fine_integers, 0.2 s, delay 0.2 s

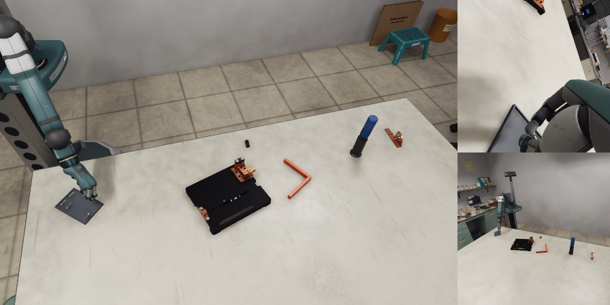R 396 -549 39, -18 -27 -95, 82 -57 0, 0, tips 18 38 119, 18 56 120, 6 46 61. Base. Camera 903 -1182 1047, 0 65 -76, 100 0 0
39616,-54867,3934,26204,13669,-4363,0,1762,3838,11899,1778,5619,11987,628,4584,6113,0,0,0

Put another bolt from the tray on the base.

33017,-56369,2951,28143,11792,-3834,17,1762,3738,11899,1778,5718,11989,628,4577,6041,0,0,-4
